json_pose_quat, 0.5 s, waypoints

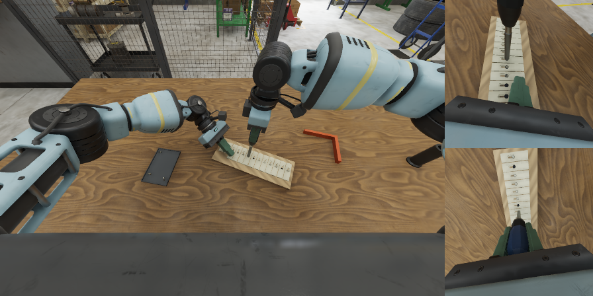R 501 -101 908, 0 0 -100, -96 29 0, 28. L 508 -31 791, -45 -63 -64, -81 59 0, 0. Base. Head 0 55. Camera 198 0 1265, 57 0 -82, 0 -100 0
{"right": {"position": [0.501, -0.101, 0.908], "rotation": [0.001, -0.596, 0.803, 0.000], "gripper": 0.028}, "left": {"position": [0.508, -0.031, 0.791], "rotation": [0.379, 0.411, -0.806, 0.195], "gripper": 0.000}, "base": [0.000, 0.000, 0.000], "head": [-0.001, 0.959]}

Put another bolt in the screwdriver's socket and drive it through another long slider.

{"right": {"position": [0.502, -0.101, 0.902], "gripper": 0.000}, "left": {"position": [0.508, -0.031, 0.789], "rotation": [0.378, 0.411, -0.807, 0.193]}}
